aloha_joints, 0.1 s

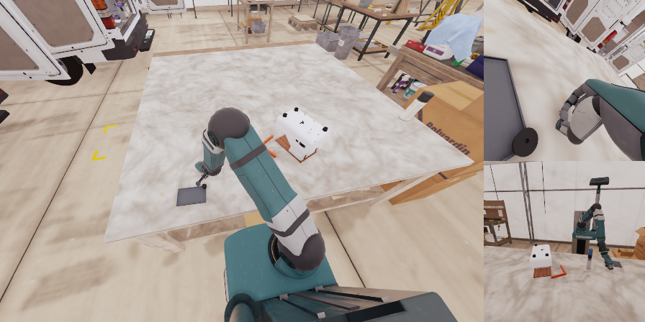R joints -31 47 114 -21 0, 522 295 5, 4 2 -100, 86 51 5, 0, tips 18 40 105, 19 53 107, 7 44 63. Torso joints 605. Base. Camera 13 161 788, 59 -10 -80, -17 -99 0
[-0.540, 0.826, 1.988, -0.369, -0.001, 0.00, 0.018, 0.040, 0.105, 0.019, 0.053, 0.107, 0.007, 0.044, 0.063, 0.605, 0.000, 0.000, 0.000]

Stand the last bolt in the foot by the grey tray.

[-0.541, 0.823, 1.989, -0.368, -0.001, 0.00, 0.018, 0.042, 0.104, 0.020, 0.050, 0.105, 0.007, 0.044, 0.063, 0.605, 0.000, 0.000, 0.000]
